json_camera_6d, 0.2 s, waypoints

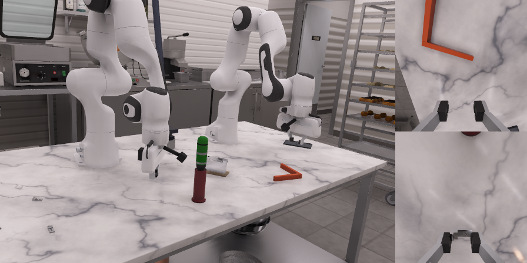R -147 140 1136, -6 97 24, -11 23 -97, 27. L 427 37 1461, -7 97 24, -64 -23 73, 36. Camera 1257, 6 -97 -25
{"right": {"position": [-0.147, 0.140, 1.136], "rotation": [0.991, 0.090, -0.095, -0.113, 0.231, -0.966], "gripper": 0.027}, "left": {"position": [0.427, 0.037, 1.461], "rotation": [-0.767, 0.104, -0.634, -0.638, -0.230, 0.735], "gripper": 0.036}}

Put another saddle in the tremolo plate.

{"right": {"position": [-0.124, 0.123, 1.182], "rotation": [0.985, 0.104, -0.136, -0.158, 0.235, -0.959], "gripper": 0.000}, "left": {"position": [0.427, 0.037, 1.461], "rotation": [-0.767, 0.104, -0.633, -0.638, -0.229, 0.735], "gripper": 0.036}}
